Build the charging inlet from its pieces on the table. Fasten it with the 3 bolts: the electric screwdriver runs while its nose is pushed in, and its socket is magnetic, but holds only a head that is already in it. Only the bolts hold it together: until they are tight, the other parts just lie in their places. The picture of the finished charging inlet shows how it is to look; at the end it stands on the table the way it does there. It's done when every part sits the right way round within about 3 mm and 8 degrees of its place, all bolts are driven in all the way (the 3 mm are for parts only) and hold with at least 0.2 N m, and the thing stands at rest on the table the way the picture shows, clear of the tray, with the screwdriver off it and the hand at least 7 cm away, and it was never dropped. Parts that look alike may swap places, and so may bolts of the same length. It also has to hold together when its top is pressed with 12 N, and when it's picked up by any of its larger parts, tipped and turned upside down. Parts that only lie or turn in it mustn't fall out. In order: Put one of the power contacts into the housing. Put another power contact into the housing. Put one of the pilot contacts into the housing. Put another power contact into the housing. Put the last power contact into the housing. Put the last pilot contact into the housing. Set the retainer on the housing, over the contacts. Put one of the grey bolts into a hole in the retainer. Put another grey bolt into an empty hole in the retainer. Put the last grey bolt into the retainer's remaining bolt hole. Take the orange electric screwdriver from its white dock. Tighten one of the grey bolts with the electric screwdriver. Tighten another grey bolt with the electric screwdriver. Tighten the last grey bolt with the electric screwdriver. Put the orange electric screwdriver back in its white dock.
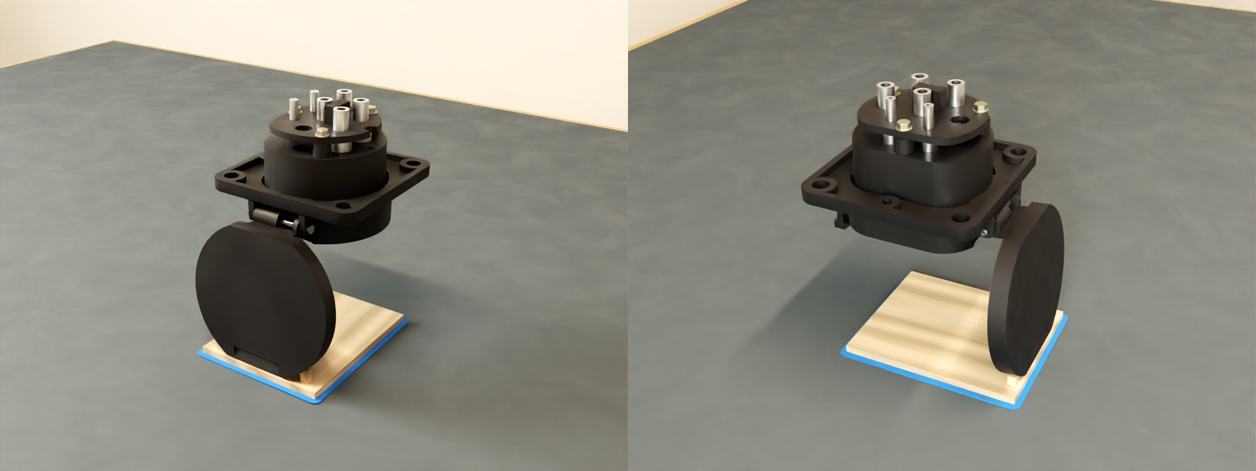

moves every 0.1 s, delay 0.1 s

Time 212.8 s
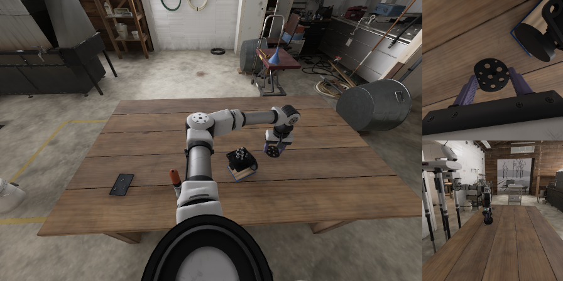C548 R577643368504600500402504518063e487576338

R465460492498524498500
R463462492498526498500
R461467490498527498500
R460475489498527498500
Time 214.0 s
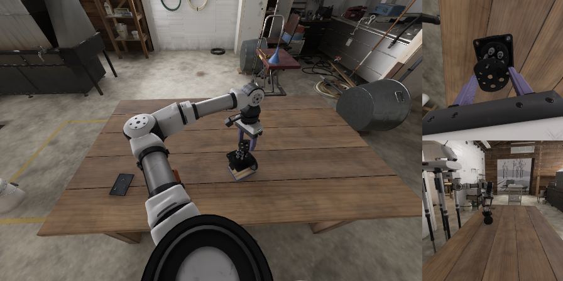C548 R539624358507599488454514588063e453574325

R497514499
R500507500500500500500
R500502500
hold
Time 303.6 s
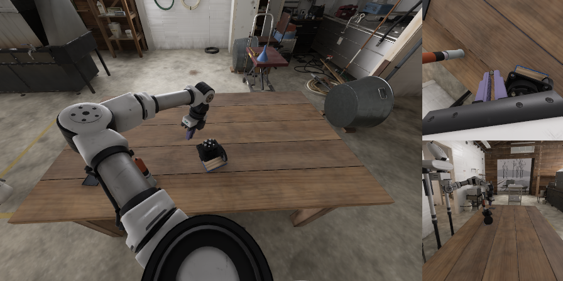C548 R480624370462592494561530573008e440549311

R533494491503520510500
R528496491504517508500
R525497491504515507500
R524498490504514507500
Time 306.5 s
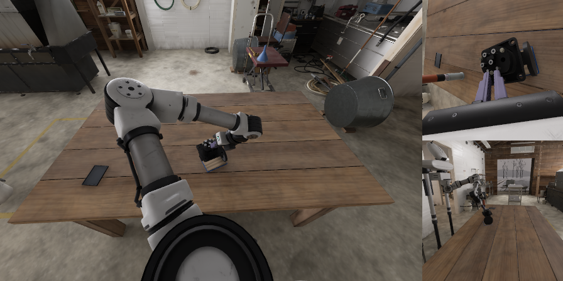C548 R504628362446578531582541541008e457544323

R500505500502501503500
R500505500
R500505500
R500504500
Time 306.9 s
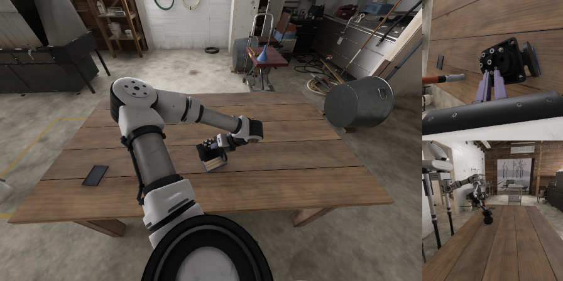C548 R504630362444576533581543540008e458545324

R500503500
hold
R501501500
R501501500500500499500
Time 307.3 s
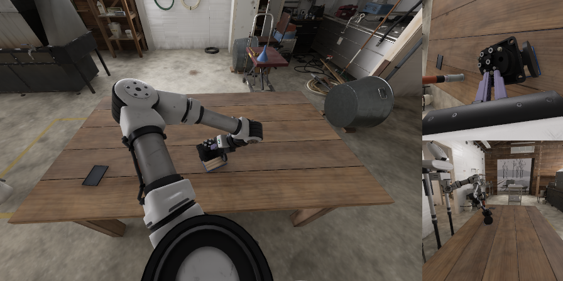C548 R504631362443576533581543540008e459546324

R501501500501500497500
R501501500503500494500
R500501500505500489500e479504489
R500501500507500486500
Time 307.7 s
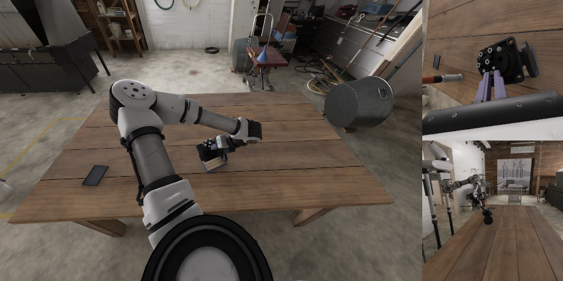C548 R504632362448578535583537542008e454546322

R499501500508500484500
R499501499508500484500
R499501499507500485500
R499502499506501488500
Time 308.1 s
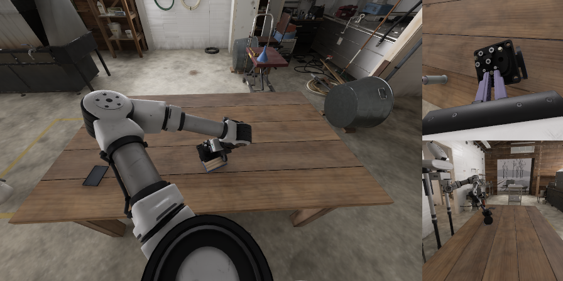C548 R504633361466583544589513545008e442549313

R499503500504500492500
R500504500
hold
R500502500
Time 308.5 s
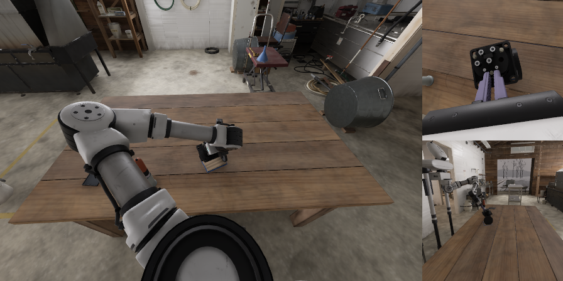C548 R503634361474584548589502545008e438551310

hold
hold
hold
hold
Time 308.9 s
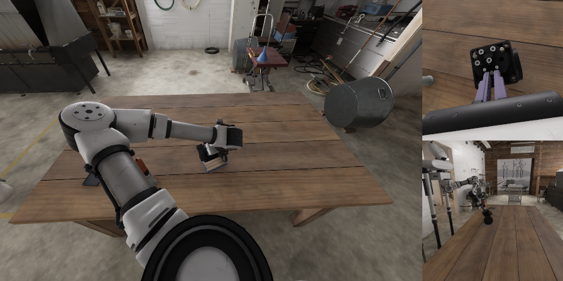C548 R503634361474584548589502545008e438551310

hold
R500501500500500500514
R500501500500500500503
hold
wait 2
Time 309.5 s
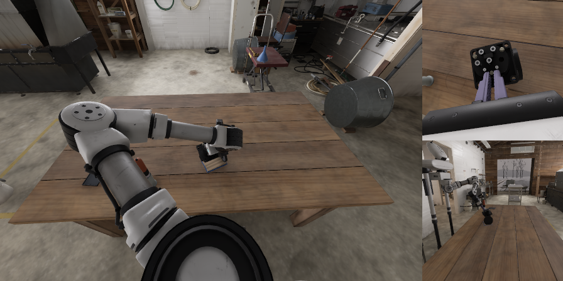C548 R503634361474583548589502545011e438551310

hold
hold
hold
hold
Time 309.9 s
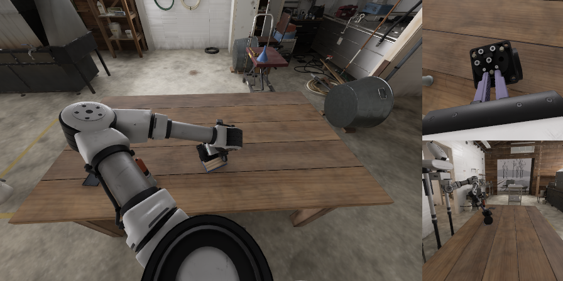C548 R503634361474584548589502545011e438551310

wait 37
R501494498
R502484495500501500504
R502474492
R501469490499500500509
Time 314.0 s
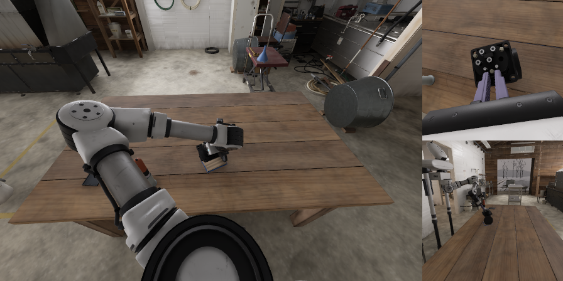C548 R504630360474584548590502544011e437547308

R487473489496500498500e484486475
R468481489493500497508e468498458
R454488489492501496500e461507447
R451492489491501495508
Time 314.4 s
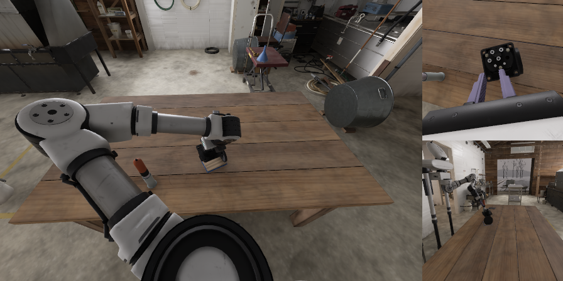C548 R496619355477587543590502544028e427545293

R451492489491501495500
R451491489491501495506
R451490489491501495500
R451490488490501495506
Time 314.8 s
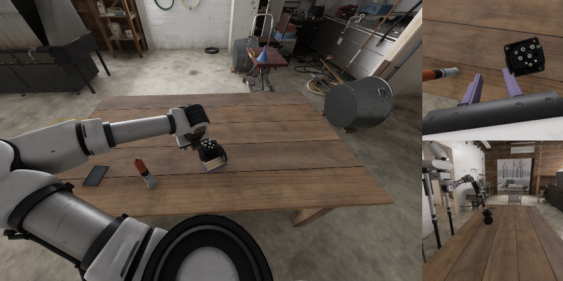C548 R475616351484594532591501542042e417546270

R451491488490501496500e490506462
R450491489491500496503
R450491490491500496500
R450491490490501496500
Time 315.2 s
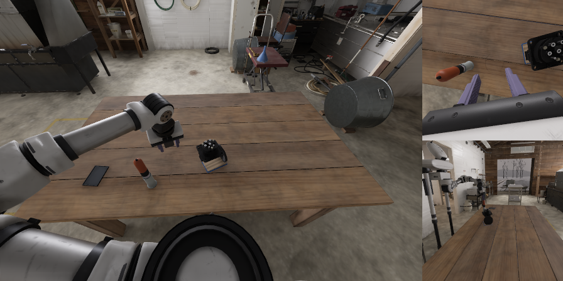C548 R455612346491598519591500541051e414548256

R451491489490501496500
R450491488491501496500
R455495489492501496500
R463500491493500497504
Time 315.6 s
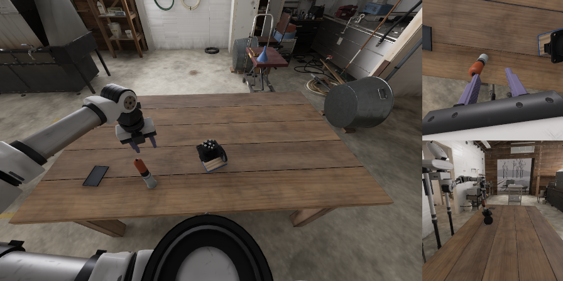C548 R434608341498600506592500540051e413550250

R477507494495500498500
R491512497
R500511498
R502505499500500501504
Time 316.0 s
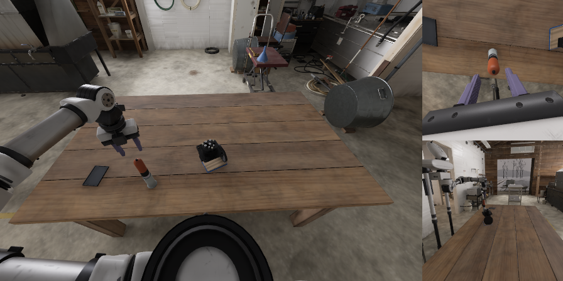C548 R426612339501600501592499539055e413552249

R500501500500500501497
hold
R500500500
hold
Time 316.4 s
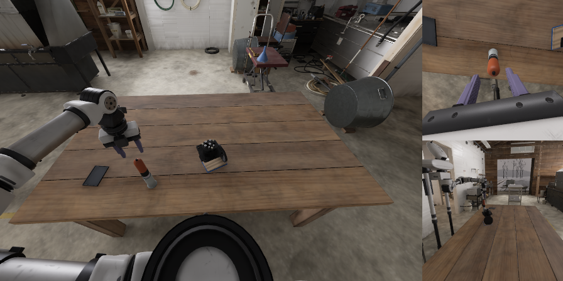C548 R427612339500600501592500539052e413552249

hold
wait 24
R501506498
R503516494
R503526493
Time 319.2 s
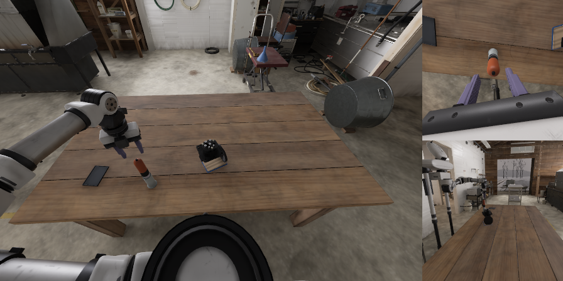C548 R427615338500600501592500539052e413553248

R501532495
R500535498
R500535500
R501530500
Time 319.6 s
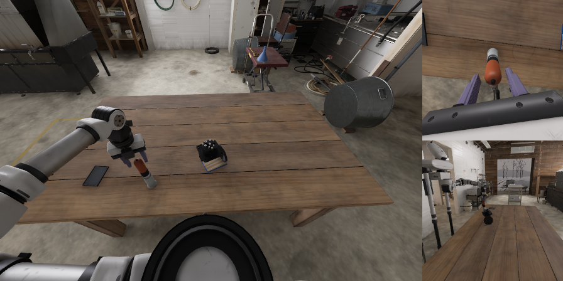C548 R427629337500600500592500539052e411560248

R501524500
R501515500500500500500
hold
R500501500
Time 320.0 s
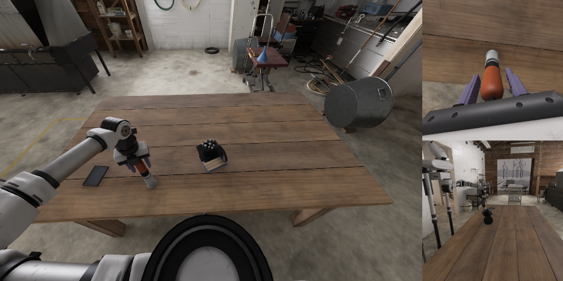C548 R428636337500600500592500539052e411563249

R500500500500500500460
R500500500500500500460
R500500500500500500460
hold
R500500500500500500460
R500500500500500500466
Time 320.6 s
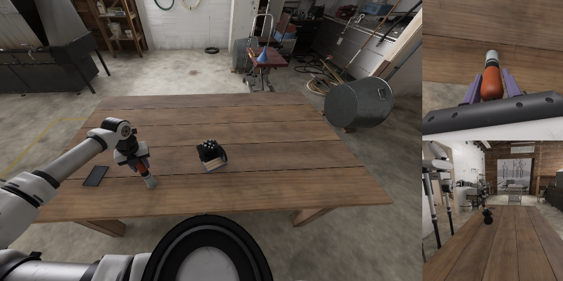C548 R428636336500600500592500539034e411563249

hold
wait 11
R501499501
R500490501
R500478501
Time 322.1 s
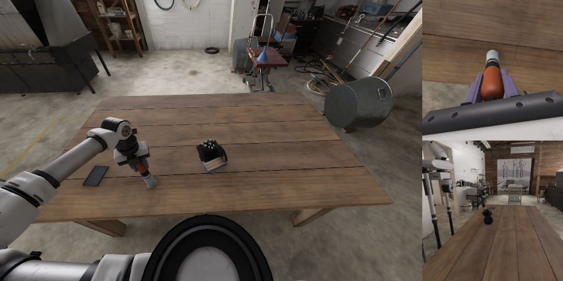C548 R428635337500600500592500539034e411562249

R499464500
R499457500
R499453500
R502454502
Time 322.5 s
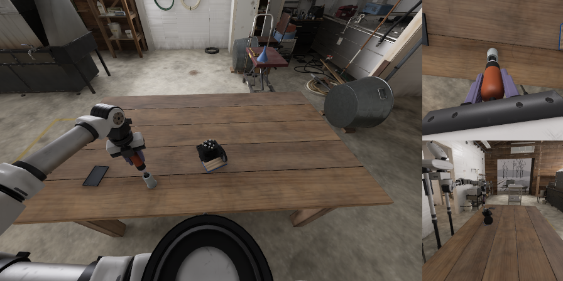C548 R427619337500600500592500539034e412554248

R515459508
R531467515
R542475520
R545479523
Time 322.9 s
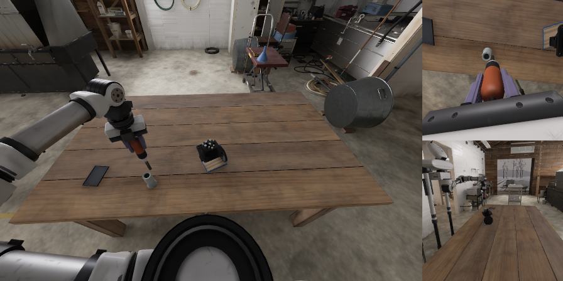C548 R438604342500600500592500539034e414547255

R546482523
R547483523
R547482522
R546481522e513494538
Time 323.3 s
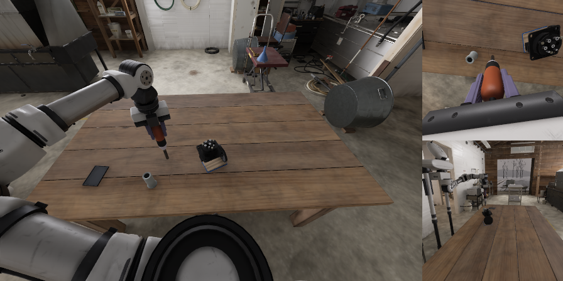C548 R458597352500600500592500539034e419542270

R546482523e513503541
R546484524
R545484524
R545483522
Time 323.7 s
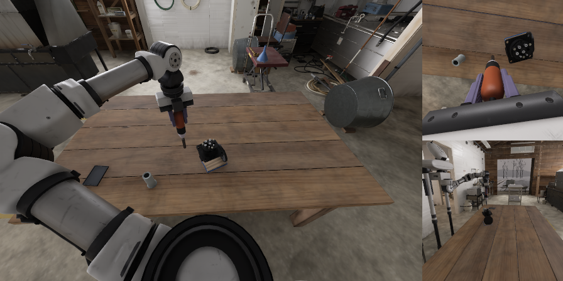C548 R477590361500600500592500539034e426540287

R542484520
R536487518
R523498512
R510507505
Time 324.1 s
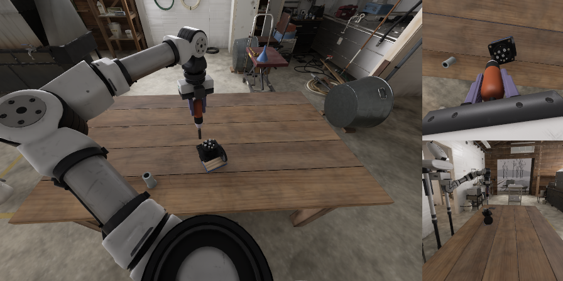C548 R491586369500600500592500539034e434537299

R502508501
hold
hold
hold
hold
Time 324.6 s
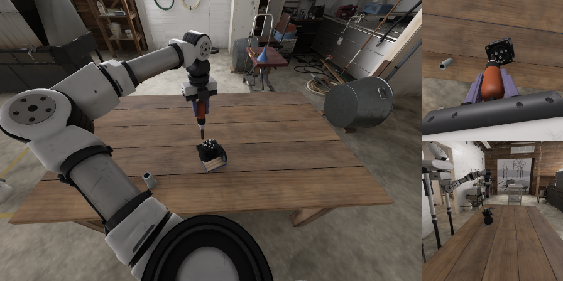C548 R492588369500600500592500539034e434538300

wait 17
R500504499
R500513499
R499518498
R499516499
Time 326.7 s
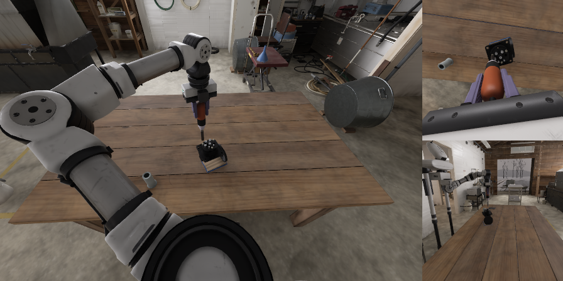C548 R492592369500600500592500539034e433540300

R500510499500500499500
R501505500
R500502500
R500503500
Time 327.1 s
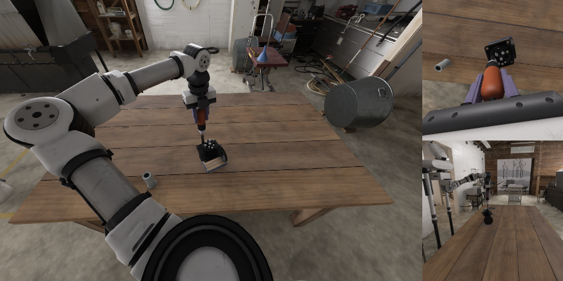C548 R492596369501600500592499539034e433542300

R500504500
R500504500
R500504500
R501505500
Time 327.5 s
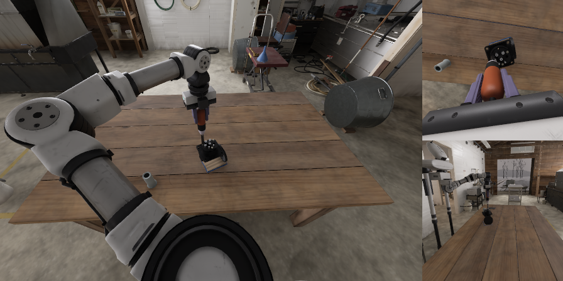C548 R491596369500600500592499539034e433542300

R501505500
R501505500
R501505500
R501506500
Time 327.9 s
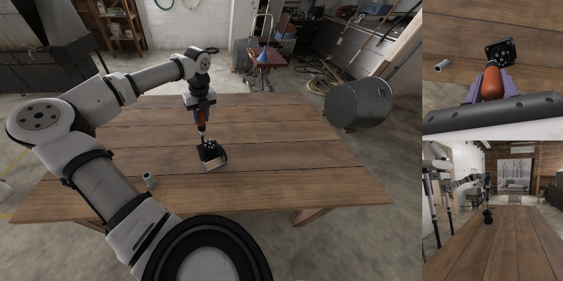C548 R492598369500600500592500539034e433543300

hold
R500506500
hold
hold
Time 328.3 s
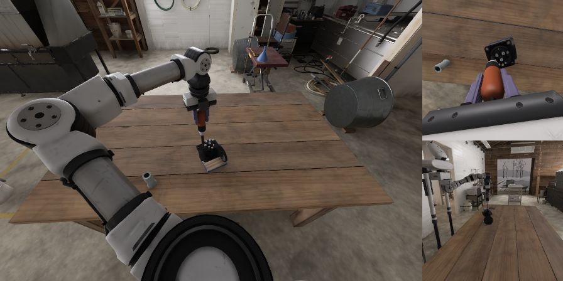C548 R492598369500600501592500539034e432543300

R501507500
hold
R501508500
hold
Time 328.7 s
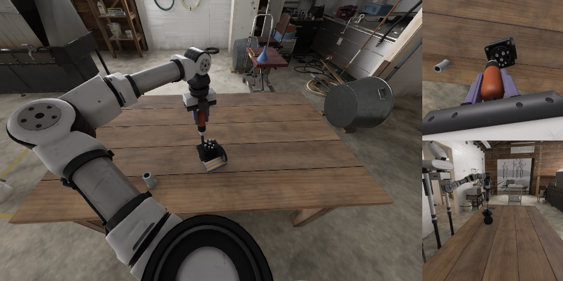C548 R492598369500600501592500539034e432543300

hold
R500508501
hold
R501508500
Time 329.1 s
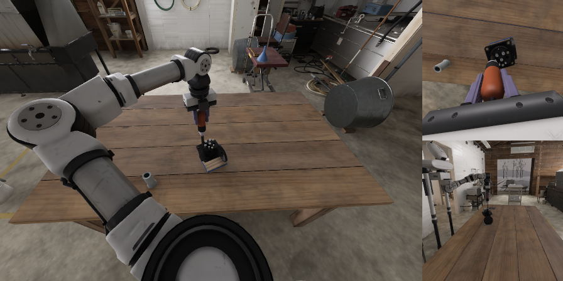C548 R492598369500600500592500539034e433543301

R501508500
hold
hold
hold
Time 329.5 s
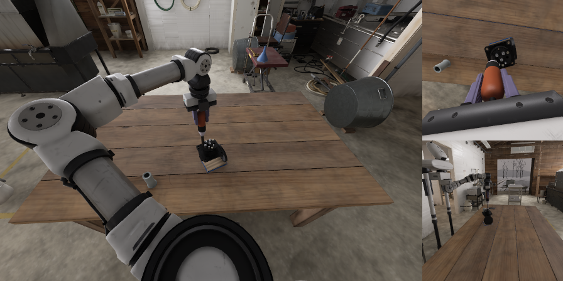C548 R492598369500600501592500539034e433543301

hold
hold
hold
hold
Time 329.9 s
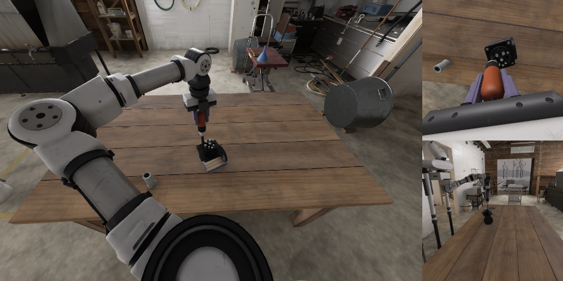C548 R492598369500600500592500539034e433543301

hold
hold
hold
hold
